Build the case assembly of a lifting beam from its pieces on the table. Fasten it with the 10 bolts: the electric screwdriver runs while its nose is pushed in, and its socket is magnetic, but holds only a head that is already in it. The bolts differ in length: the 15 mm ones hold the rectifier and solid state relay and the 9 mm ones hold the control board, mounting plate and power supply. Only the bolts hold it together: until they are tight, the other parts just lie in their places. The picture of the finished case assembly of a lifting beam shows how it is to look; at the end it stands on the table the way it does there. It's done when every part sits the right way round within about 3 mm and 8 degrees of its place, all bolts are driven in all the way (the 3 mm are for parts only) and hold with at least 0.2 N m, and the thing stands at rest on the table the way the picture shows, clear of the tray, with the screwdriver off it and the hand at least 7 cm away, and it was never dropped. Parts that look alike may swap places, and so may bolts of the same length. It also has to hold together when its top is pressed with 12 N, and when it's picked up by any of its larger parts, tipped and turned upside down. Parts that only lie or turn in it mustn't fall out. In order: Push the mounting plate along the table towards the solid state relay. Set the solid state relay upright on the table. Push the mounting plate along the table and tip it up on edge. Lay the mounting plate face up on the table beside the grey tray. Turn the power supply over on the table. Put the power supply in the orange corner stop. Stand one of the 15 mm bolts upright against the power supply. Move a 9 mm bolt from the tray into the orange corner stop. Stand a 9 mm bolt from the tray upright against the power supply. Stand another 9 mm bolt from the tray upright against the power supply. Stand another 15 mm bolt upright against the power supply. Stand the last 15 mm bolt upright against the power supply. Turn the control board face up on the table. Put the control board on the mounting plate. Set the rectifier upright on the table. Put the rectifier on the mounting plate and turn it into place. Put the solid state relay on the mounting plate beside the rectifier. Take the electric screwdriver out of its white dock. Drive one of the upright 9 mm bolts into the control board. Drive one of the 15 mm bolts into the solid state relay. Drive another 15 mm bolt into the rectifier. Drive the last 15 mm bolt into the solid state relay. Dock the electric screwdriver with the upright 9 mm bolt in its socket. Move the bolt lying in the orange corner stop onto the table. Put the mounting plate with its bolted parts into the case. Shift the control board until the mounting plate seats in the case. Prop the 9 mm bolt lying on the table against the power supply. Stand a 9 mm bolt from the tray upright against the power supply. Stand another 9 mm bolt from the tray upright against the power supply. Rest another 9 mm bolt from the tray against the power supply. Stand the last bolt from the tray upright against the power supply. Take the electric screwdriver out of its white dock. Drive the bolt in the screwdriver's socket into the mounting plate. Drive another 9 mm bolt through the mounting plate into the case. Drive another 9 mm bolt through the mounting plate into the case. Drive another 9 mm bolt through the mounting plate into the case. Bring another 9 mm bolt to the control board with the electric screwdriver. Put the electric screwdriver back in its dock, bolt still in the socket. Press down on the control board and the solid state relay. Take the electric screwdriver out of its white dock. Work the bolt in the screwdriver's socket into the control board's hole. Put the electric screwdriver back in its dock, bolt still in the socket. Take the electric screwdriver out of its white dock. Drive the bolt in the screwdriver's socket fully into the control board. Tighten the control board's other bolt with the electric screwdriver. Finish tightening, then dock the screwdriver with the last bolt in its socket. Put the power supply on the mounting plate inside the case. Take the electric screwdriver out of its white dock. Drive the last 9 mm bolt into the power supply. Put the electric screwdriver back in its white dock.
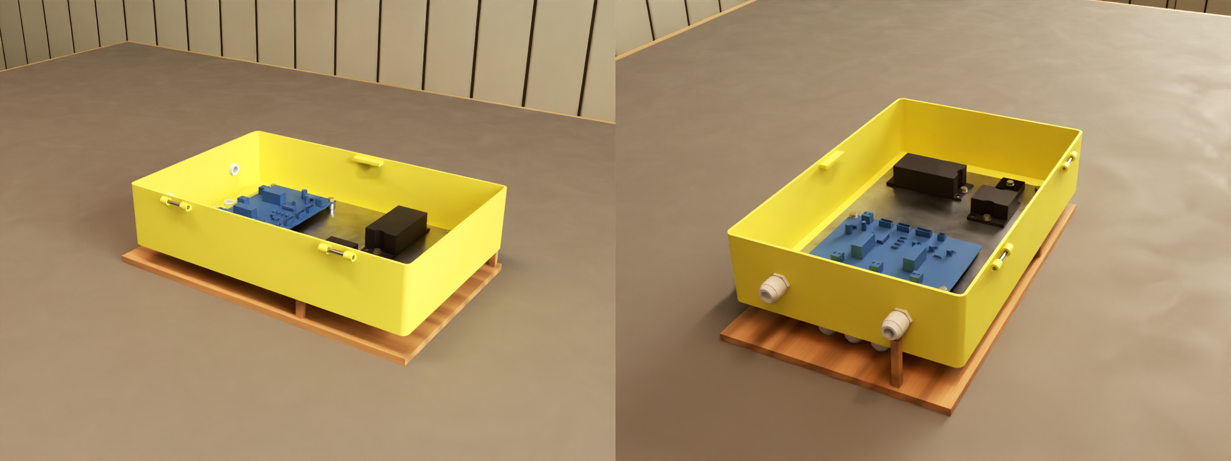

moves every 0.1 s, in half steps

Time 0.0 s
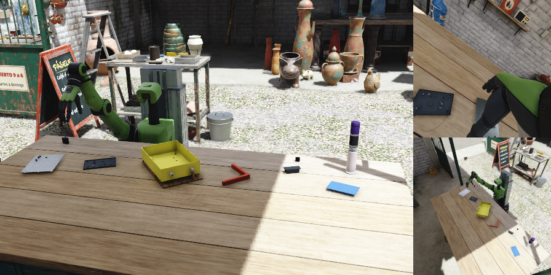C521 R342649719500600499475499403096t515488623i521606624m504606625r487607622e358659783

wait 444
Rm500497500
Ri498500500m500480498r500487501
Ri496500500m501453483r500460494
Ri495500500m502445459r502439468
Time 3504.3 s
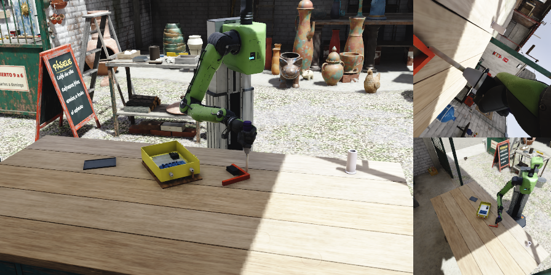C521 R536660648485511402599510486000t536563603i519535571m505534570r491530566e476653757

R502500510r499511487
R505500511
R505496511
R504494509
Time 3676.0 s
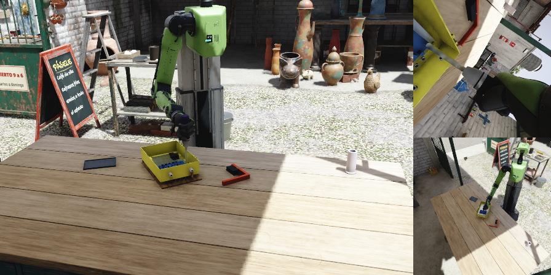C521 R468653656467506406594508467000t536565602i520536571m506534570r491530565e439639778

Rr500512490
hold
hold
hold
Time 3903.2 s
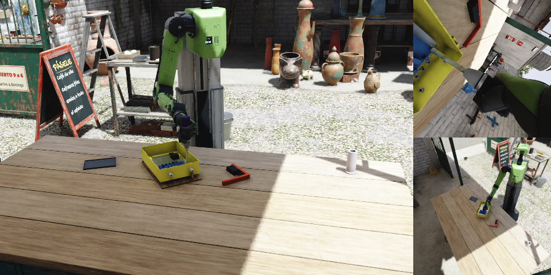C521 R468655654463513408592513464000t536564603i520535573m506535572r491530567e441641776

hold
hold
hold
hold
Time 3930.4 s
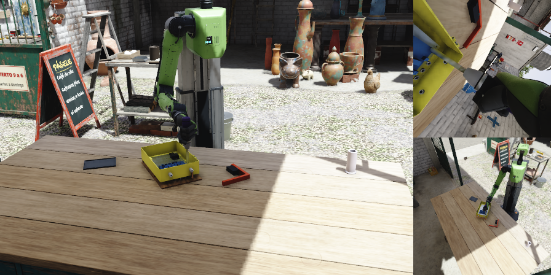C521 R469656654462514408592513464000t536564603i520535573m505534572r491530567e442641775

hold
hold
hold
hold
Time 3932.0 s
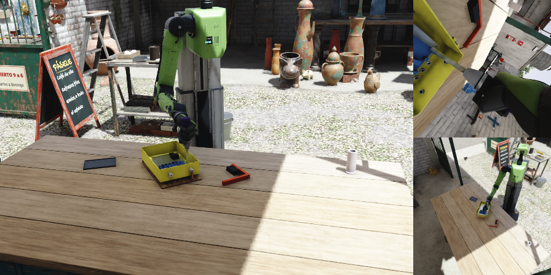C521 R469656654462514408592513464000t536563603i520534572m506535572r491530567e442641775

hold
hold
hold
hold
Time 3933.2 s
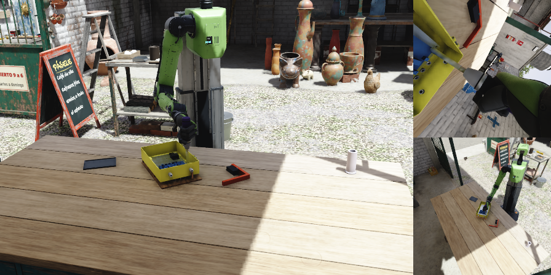C521 R469656654462514408592513464000t536564603i519534572m505535572r491530567e442641775

hold
hold
hold
Ri502511481
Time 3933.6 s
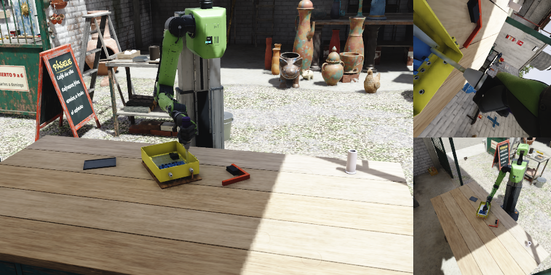C521 R469656654462514408592513464000t536564603i519534572m505535572r491530567e442641775

hold
hold
Ri502511482r499513486
Rm501509480
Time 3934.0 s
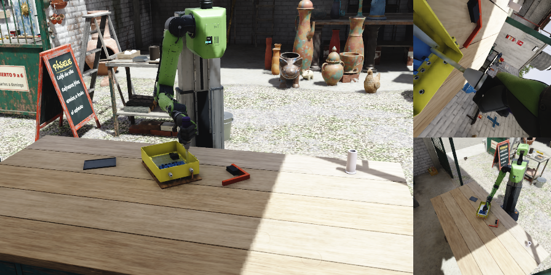C521 R469656654462514408592513464000t536564603i519534572m505535572r491530567e442641775

hold
hold
R500502500
R497506499
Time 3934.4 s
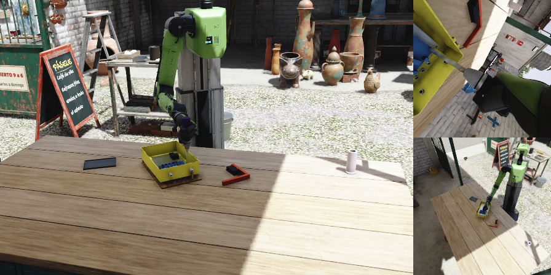C521 R469656654462514408592513464000t536564603i519534572m506535572r491530567e442641775

R496510495
R493512494
R495512494
hold
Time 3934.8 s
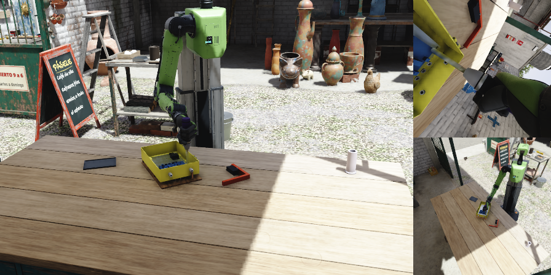C521 R469657654462514408592513464000t536564603i519534572m506535572r491530567e442641775

hold
R492510493
R493510494501500502500i503511482
hold
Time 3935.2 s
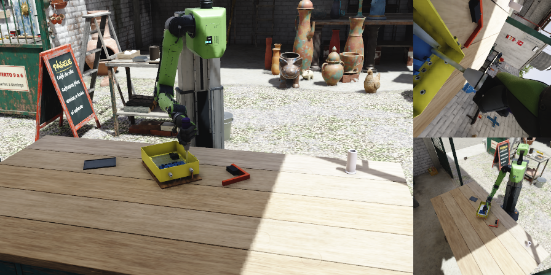C521 R469657653462514408592513464000t536563603i519534572m506535572r491530567e442641775

Rr499513485
Rt498510494
hold
hold
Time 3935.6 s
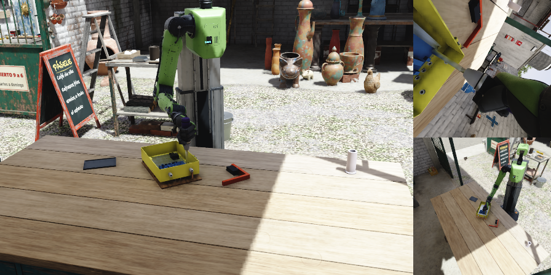C521 R468657654463513408593512464000t537563603i520534572m506534572r491530566e442641775

hold
hold
Ri502511483
hold
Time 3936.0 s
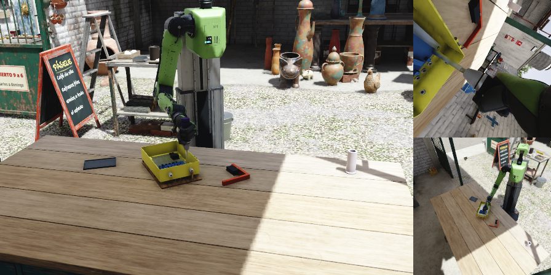C521 R468657654463513408593512464000t537563603i520534572m506535572r491530566e442641775

hold
hold
R491508495m500509480
hold
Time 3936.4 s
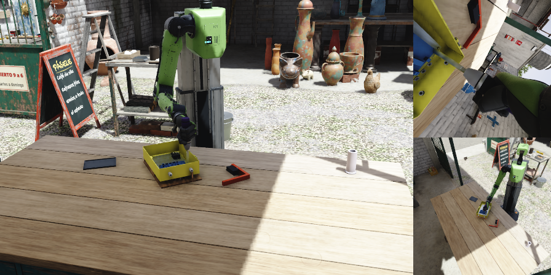C521 R468657655463514408593511464000t537564603i520535573m505534572r491530567e442641776

R498506486
R497502488
R498500490503500505500
R498498490r499514486
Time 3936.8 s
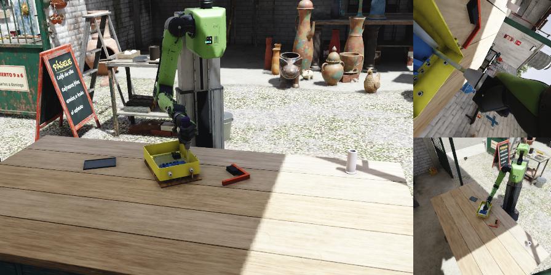C521 R469657655463513408593511465000t537564603i520534572m505534572r491529566e441641776

R498500492
hold
R498502490
hold
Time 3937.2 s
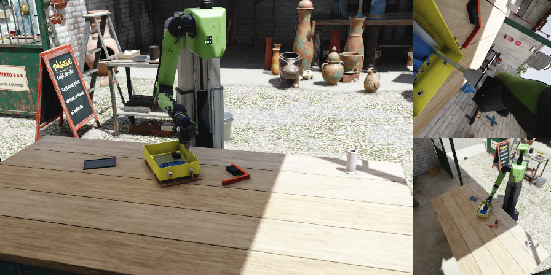C521 R469656655463513408593511465000t537564603i520534572m505534572r491529566e441641776

Rm501509480
hold
hold
hold
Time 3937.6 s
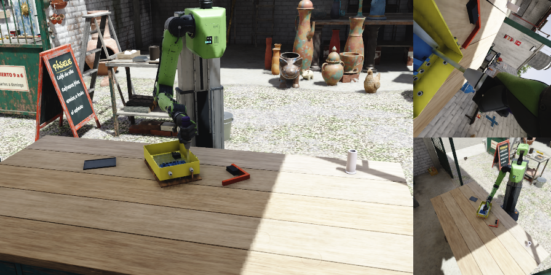C521 R469656655463513408593511465000t537564603i520534572m506534572r491529566e441641776

hold
hold
hold
Rr499514487
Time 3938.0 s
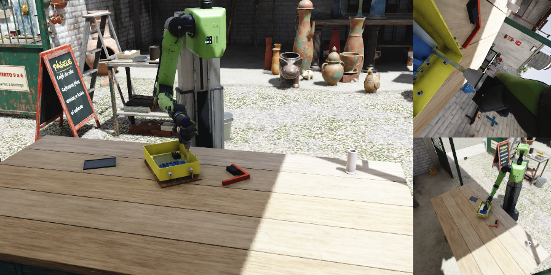C521 R469656655463513408593512465000t537564603i520534572m506534572r491529566e441641776

hold
hold
hold
hold
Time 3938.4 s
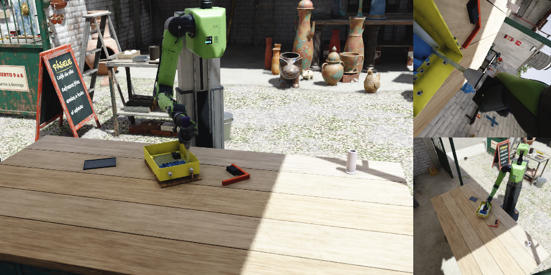C521 R469657655463513408593511465000t537564603i520534572m506534572r491530567e441641776

hold
Rr498514486
hold
hold
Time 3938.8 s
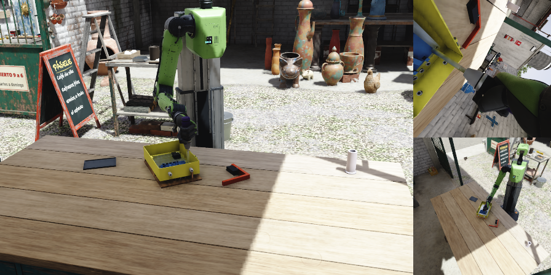C521 R469657655463513408593511465000t537564603i520534572m506534572r491530567e441641776

hold
hold
hold
Rm500509480
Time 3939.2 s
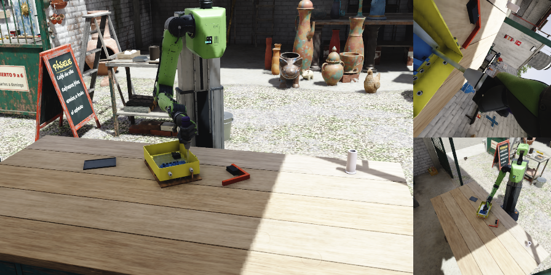C521 R469657655463513408593511465000t537564603i520534572m506534572r491530567e441641776

hold
hold
hold
hold
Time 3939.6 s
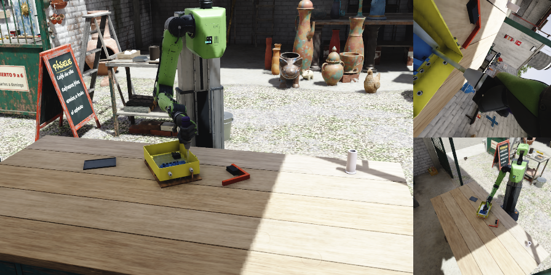C521 R469657655463513408593511465000t537564603i520534572m505534572r491530567e441641776

hold
hold
hold
hold
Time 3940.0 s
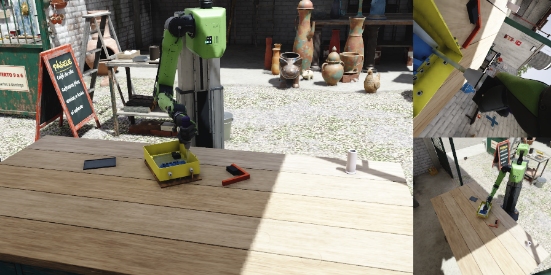C521 R469657655463513408593512465000t537564603i520534572m505534572r491530567e441641776

Rt497510493m501509480
hold
hold
Rt497510494
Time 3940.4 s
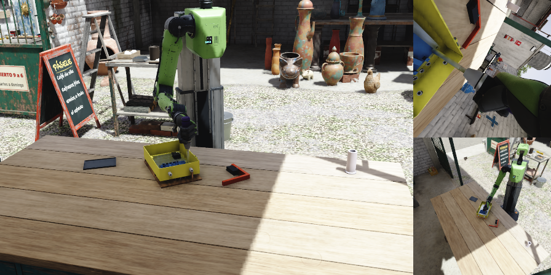C521 R469657655463513408593511465000t537564602i520534572m506534572r491530567e441641776

hold
hold
hold
hold
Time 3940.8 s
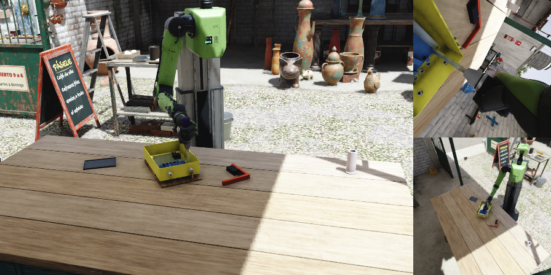C521 R469657655463513408593511465000t537564602i520534572m506534572r491530567e441641776

hold
hold
hold
hold
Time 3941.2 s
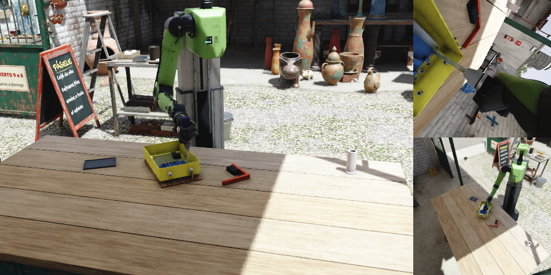C521 R469657655463513408593512465000t537564602i520534572m506534572r491530567e441641776

hold
Ri501511483
Rr499513486
hold
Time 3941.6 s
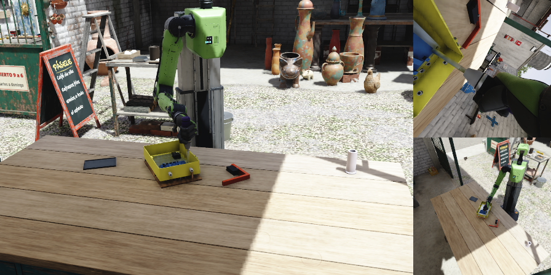C521 R469657655463513408593512465000t536565602i519534572m506534572r491530567e441641776

Ri502511483
Rt497509495
hold
hold
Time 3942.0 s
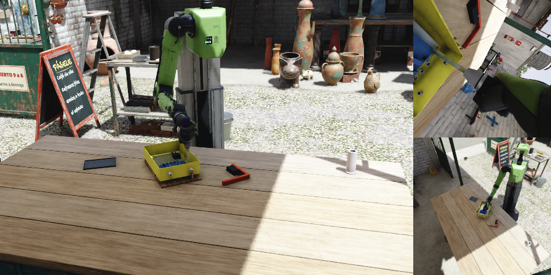C521 R469657655463513408593512465000t536564603i519534572m506534572r491530567e441641776

hold
Rt497510494
hold
Rm500509480
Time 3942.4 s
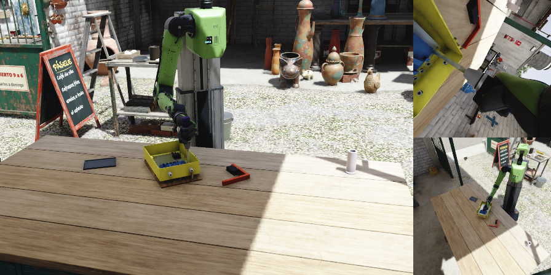C521 R469657655463513408593512465000t536564603i519534572m506534572r491530567e441641776

hold
hold
hold
hold
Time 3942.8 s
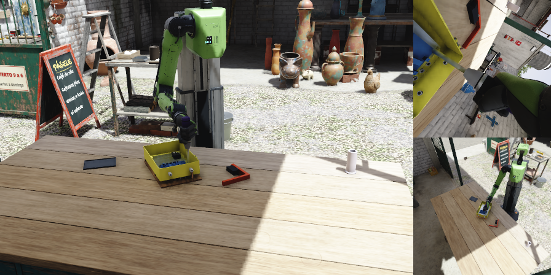C521 R469657655463513408593512465000t536564603i519534572m505534572r491530567e441641776

hold
hold
Ri503511483m501509480r499513485
hold
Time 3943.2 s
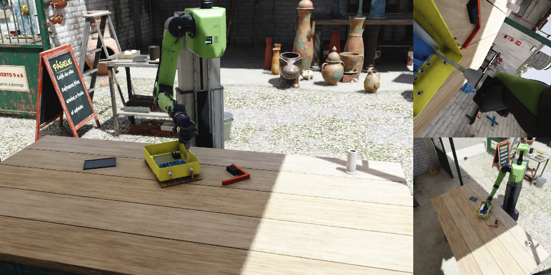C521 R469657655463513408593512465000t536564603i519534572m505534572r491530567e441641776

Rt498510493
hold
hold
Ri502511483
